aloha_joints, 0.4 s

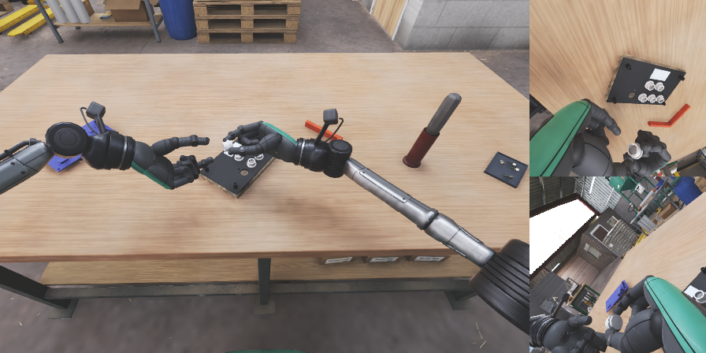R joints 46 29 -53 80 141 -36 -6, 530 57 161, -34 94 0, 94 34 0, 10, tips 15 30 124, 15 65 125, 7 44 64, -10 42 57, -21 41 52. L joints 42 62 -45 110 101 -49 134, 511 111 160, 34 -94 0, 0 0 100, 23, tips 15 -20 125, 15 -73 125, 6 -43 74, -10 -40 66, -21 -39 60. Torso joints 231. Base. Head -1 42. Camera 143 -2 517, 64 -2 -77, -2 -100 0
[0.729, 1.078, -0.779, 1.917, 1.757, -0.850, 2.343, 0.24, 0.015, -0.020, 0.125, 0.015, -0.073, 0.125, 0.006, -0.043, 0.074, -0.010, -0.040, 0.066, -0.021, -0.039, 0.060, 0.797, 0.510, -0.929, 1.399, 2.462, -0.625, -0.106, 0.10, 0.015, 0.030, 0.124, 0.015, 0.065, 0.125, 0.007, 0.044, 0.064, -0.010, 0.042, 0.057, -0.021, 0.041, 0.052, 0.231, 0.000, 0.000, 0.000, -0.024, 0.732]

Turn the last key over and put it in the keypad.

[0.779, 0.980, -0.822, 1.889, 1.655, -0.845, 2.429, 0.25, 0.016, -0.020, 0.124, 0.015, -0.073, 0.125, 0.006, -0.043, 0.074, -0.010, -0.040, 0.065, -0.021, -0.039, 0.060, 0.797, 0.510, -0.929, 1.400, 2.462, -0.625, -0.106, 0.00, 0.015, 0.037, 0.123, 0.016, 0.059, 0.123, 0.007, 0.044, 0.064, -0.010, 0.042, 0.058, -0.021, 0.040, 0.053, 0.231, 0.000, 0.000, 0.000, -0.025, 0.732]
